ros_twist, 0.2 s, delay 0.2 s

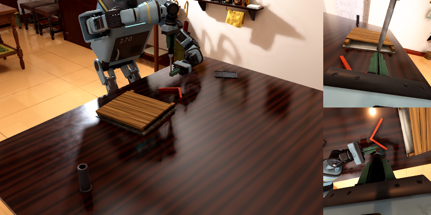R 520 -2 287, 1 0 -100, 17 -99 1, 30. L 519 9 102, 17 -98 -14, -98 -17 0, 2. Base. Camera 1921 -1150 920, -69 53 -50, 61 79 0

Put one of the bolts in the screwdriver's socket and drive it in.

right_twist: {linear: {x: 0.000, y: 0.000, z: 0.000}, angular: {x: 0.00, y: 0.00, z: 0.00}}
right_gripper: {position: 0.000}
left_twist: {linear: {x: 0.001, y: 0.000, z: 0.007}, angular: {x: 0.00, y: 0.00, z: 0.00}}
left_gripper: {position: 0.003}
cmd_vel: {linear: {x: 0.000, y: 0.000}, angular: {z: 0.00}}
